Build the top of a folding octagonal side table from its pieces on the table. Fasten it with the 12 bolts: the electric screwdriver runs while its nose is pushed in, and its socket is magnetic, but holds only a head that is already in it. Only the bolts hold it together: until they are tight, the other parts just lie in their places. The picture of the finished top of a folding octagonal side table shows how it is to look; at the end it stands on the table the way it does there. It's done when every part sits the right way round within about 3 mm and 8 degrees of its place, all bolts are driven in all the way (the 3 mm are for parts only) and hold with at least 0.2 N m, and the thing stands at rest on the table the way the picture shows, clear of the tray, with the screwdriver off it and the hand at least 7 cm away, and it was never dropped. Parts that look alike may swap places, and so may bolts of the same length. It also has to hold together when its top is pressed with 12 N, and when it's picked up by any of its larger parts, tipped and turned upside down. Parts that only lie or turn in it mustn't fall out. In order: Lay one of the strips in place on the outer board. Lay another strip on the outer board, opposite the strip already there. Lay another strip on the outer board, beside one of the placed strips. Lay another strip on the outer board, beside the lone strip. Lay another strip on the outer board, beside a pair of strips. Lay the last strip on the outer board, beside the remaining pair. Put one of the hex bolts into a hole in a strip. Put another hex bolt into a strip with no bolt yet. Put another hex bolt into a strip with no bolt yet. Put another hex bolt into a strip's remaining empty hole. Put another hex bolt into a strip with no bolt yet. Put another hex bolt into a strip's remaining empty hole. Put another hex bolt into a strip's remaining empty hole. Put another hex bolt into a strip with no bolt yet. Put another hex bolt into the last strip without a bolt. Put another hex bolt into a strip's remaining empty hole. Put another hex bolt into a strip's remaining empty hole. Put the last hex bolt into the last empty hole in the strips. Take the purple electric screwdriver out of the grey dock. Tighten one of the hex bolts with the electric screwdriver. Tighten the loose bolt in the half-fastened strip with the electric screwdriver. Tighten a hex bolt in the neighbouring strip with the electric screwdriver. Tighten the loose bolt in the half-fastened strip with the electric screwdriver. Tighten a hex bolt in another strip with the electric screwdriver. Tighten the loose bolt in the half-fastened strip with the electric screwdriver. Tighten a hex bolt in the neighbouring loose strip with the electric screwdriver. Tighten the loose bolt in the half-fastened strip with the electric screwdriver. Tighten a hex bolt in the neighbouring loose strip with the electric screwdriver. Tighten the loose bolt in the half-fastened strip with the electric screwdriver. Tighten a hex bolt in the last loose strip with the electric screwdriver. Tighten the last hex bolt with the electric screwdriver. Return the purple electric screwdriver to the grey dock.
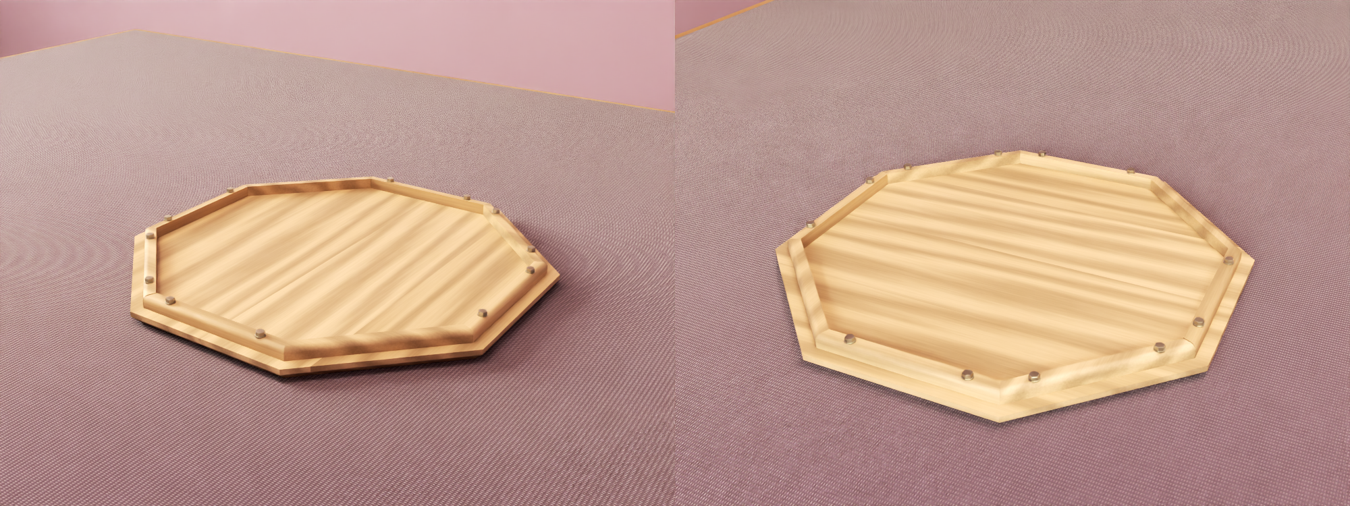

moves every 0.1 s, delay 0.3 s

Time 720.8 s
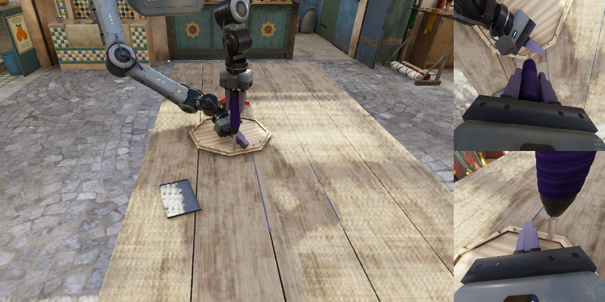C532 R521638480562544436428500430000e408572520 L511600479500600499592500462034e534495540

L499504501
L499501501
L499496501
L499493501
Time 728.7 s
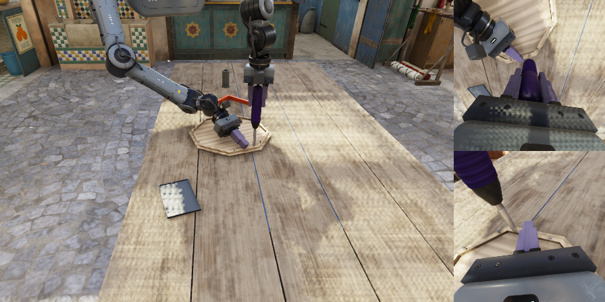C532 R521638480562544436428500430000e407572520 L529598486500600499599500487034e547493549

hold
hold
hold
hold
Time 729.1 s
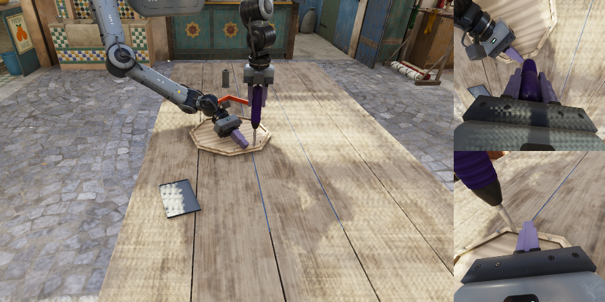C532 R521638480562544435428500430000e407572520 L529599486500600499599500487034e547493548

hold
hold
L499504502
L500504502
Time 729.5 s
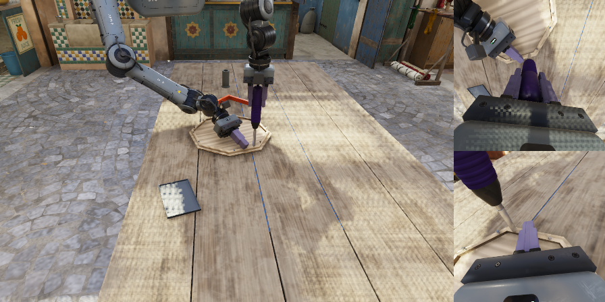C532 R521638480562544435428500430000e407572520 L529599486500600499599500487034e547493548

hold
hold
hold
L499504502
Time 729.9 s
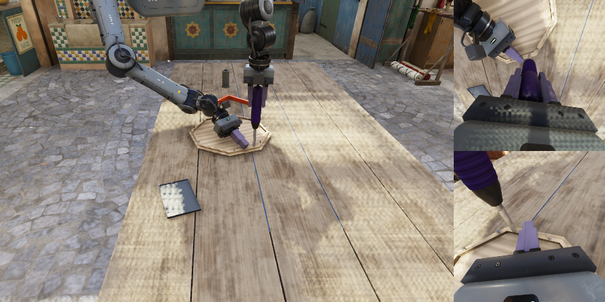C532 R521638480562544435428500430000e407572520 L529599486500600499599500486034e547493548

hold
hold
L499504502
hold
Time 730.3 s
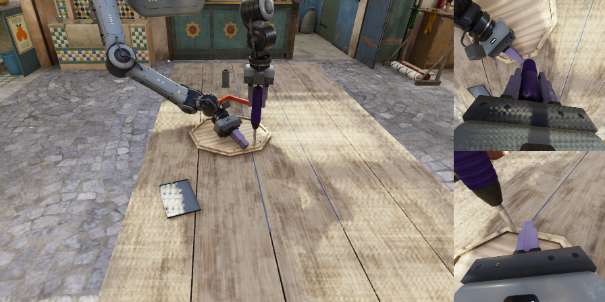C532 R521638480562544435428500430000e407572520 L529599486500600500599500487034e547493548

hold
L500504502
hold
hold
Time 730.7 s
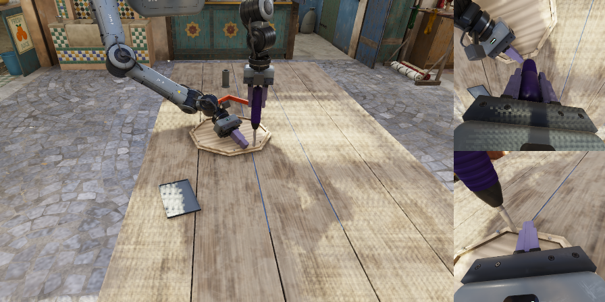C532 R521638480562544435428500430000e407572520 L529599486500600499599500487034e547494548

L499504502
hold
hold
L499504502
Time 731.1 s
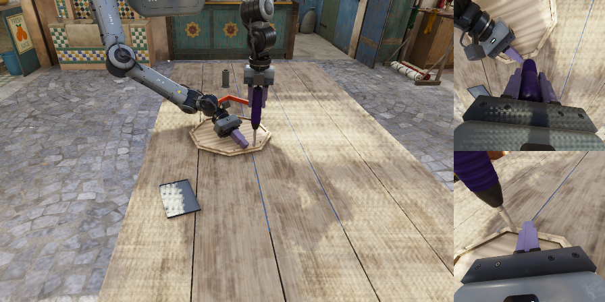C532 R521638480562544435428500430000e407572520 L529599486500600500599500487034e547494548

hold
L499504502
R496507505
hold
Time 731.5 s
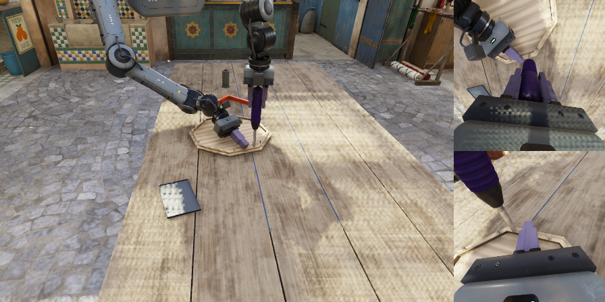C532 R521638480562544435428500430000e407572520 L529600486500600500599500487034e547494548

L499504502
R497506504 Le503508501
R497507505 L500505502
hold
